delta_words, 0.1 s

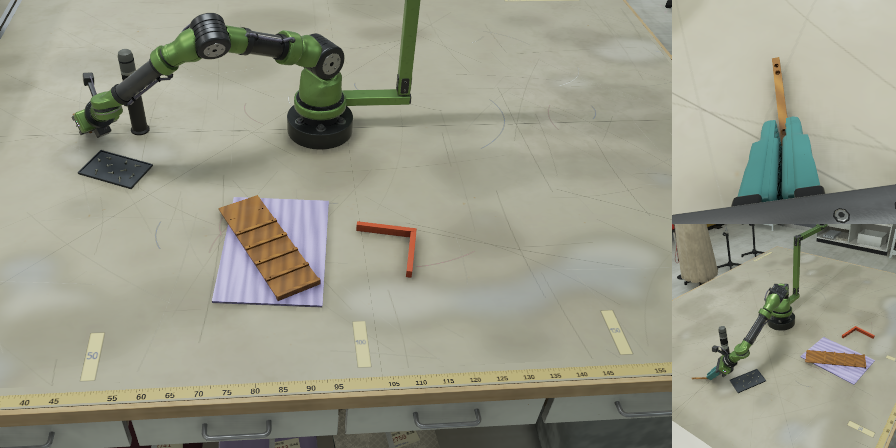R -605 1057 1476, -48 67 57, 76 0 65, 7. Camera 1079, 2 68 73, 100 -2 0

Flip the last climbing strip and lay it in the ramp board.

R right 8 up 20 near 10 tipnear 2 tipright 2 close 7
